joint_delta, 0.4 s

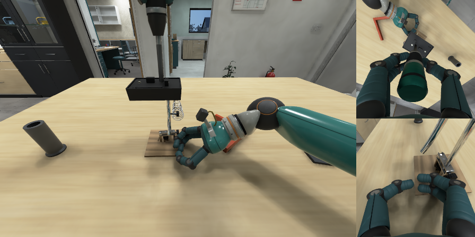R joints 33 30 -35 91 87 -58 25, 413 6 18, 0 84 -54, 100 1 1, 6, tips 0 -12 129, 12 11 131, -12 11 130. L joints 106 41 -64 87 101 -102 12, 461 38 342, 0 -1 -100, -51 86 -1, 22, tips 0 19 144, 12 -20 146, -12 -20 145. Torso joints 476. Base. Head 0 35. Camera 194 0 286, 82 0 -57, 0 -100 0

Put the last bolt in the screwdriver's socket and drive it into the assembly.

R500492498479503499485510t500501500i500500500m500519511 L497501499500497502497485t500476489i500519493m500522490 T499 B500500500
